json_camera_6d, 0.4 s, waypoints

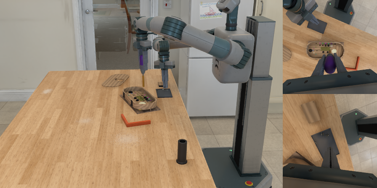R 157 -52 2191, 7 97 22, 88 5 -47, 2. L 12 -155 1967, 5 92 39, 53 30 -79, 34. Base. Camera 1562, -1 -93 -36
{"right": {"position": [0.157, -0.052, 2.191], "rotation": [0.466, -0.227, 0.855, 0.882, 0.047, -0.468], "gripper": 0.002}, "left": {"position": [0.012, -0.155, 1.967], "rotation": [0.845, -0.245, 0.476, 0.533, 0.304, -0.790], "gripper": 0.034}, "base": [0.000, 0.000, 0.000]}

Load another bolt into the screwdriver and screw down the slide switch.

{"right": {"position": [0.148, -0.066, 2.197], "rotation": [0.959, -0.132, 0.250, 0.244, -0.060, -0.968], "gripper": 0.003}, "left": {"position": [0.031, -0.165, 1.979], "rotation": [0.838, -0.263, 0.478, 0.545, 0.361, -0.757], "gripper": 0.028}, "base": [0.000, 0.000, 0.000]}
